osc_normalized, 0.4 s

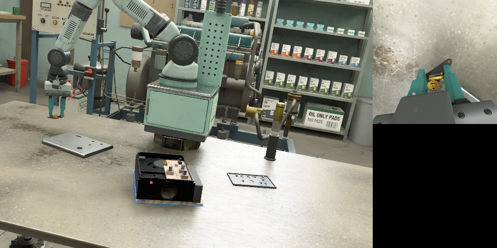R 119 -481 66, 0 0 -100, -56 83 0, 33. Camera 1536 284 501, -95 -16 -26, -20 97 14

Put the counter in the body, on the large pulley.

[0.313, 0.124, 0.250, -0.004, -0.003, 0.069, 0.40]
